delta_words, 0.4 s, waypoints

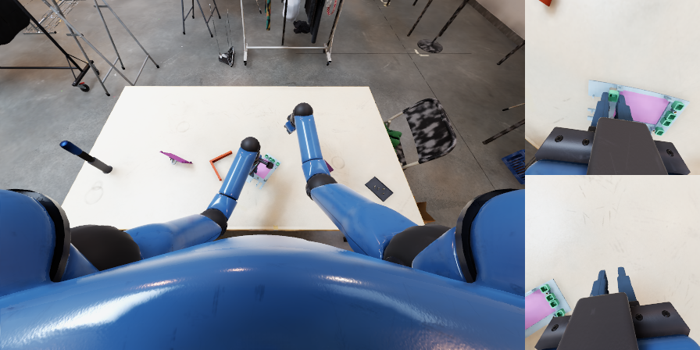R 152 712 624, -4 91 41, 81 -21 54, 21. L -49 787 410, -1 100 0, 55 0 84, 16. Base. Head 0 63. Camera 821, 0 89 45, 100 0 0

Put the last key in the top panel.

R right 0 L down 8 away 1 tipnear 8 tipright 1 close 16 B500500500 E501500
